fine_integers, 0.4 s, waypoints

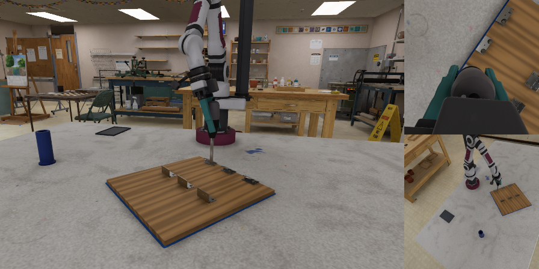R 312 42 132, 6 32 -95, 98 -17 0, 38. Camera 1015 151 295, -95 -20 -26, -21 98 2
31195,4186,13175,-22298,-18729,-3718,3786

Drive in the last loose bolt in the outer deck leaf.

31145,4248,12909,-22283,-18696,-3739,2781
